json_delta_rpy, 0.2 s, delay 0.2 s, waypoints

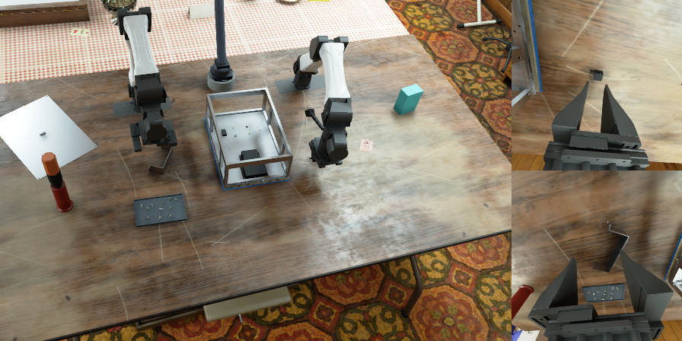R 294 -300 844, -1 0 -100, 1 100 0, 75. L 436 212 800, -3 0 -100, 2 100 0, 27. Camera 1401 -410 2071, -58 25 -78, 29 95 9

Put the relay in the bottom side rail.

{"right": {"rotation": {"roll": -0.1, "pitch": -0.2, "yaw": 0.1}}, "left": {"position": {"x": -2.1, "y": -0.4, "z": -0.5}, "rotation": {"roll": 0.1, "pitch": 7.3, "yaw": 0.5}}}
